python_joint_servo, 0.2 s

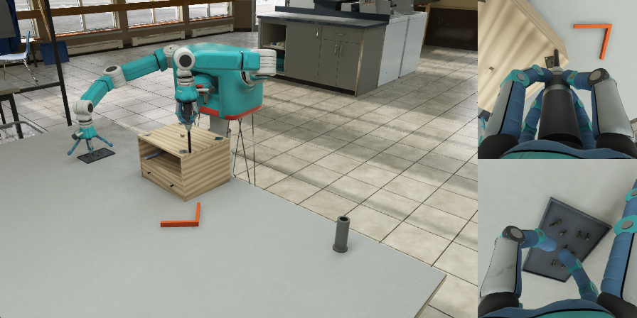R joints 69 40 -72 59 -98 77 -37, 579 -278 803, 0 0 -100, -36 -93 0, 8, tips 0 -11 111, 93 0 111, 0 11 111, -96 0 109. L joints 99 68 -82 83 -74 96 123, 514 338 1087, 0 2 -100, 5 100 2, 22, tips 0 16 122, 17 0 122, 0 -20 122, -19 0 122. Torso joints 429. Base. Camera 1450 1383 1588, -68 -59 -43, -65 76 0
right.servo_j([1.201, 0.698, -1.251, 1.023, -1.708, 1.344, -0.652])
right.gripper.move(0.008)
right.move_thumb(0.000, -0.011, 0.111)
right.move_index(0.093, 0.000, 0.111)
right.move_middle(0.000, 0.011, 0.111)
right.move_ring(-0.096, 0.000, 0.109)
left.servo_j([1.733, 1.192, -1.424, 1.452, -1.287, 1.668, 2.141])
left.gripper.move(0.022)
left.move_thumb(0.000, 0.016, 0.122)
left.move_index(0.017, 0.000, 0.122)
left.move_middle(0.000, -0.020, 0.122)
left.move_ring(-0.019, 0.000, 0.122)
torso.move(0.429)
base.move(0.000, 0.000, 0.000)

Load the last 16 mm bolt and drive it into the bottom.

right.servo_j([1.189, 0.665, -1.245, 0.960, -1.704, 1.315, -0.672])
right.move_index(0.096, 0.000, 0.108)
left.servo_j([1.721, 1.192, -1.428, 1.452, -1.290, 1.656, 2.136])
left.gripper.move(0.008)
left.move_thumb(-0.001, -0.009, 0.105)
left.move_index(-0.018, 0.008, 0.095)
left.move_middle(-0.003, 0.009, 0.102)
left.move_ring(0.019, 0.007, 0.092)
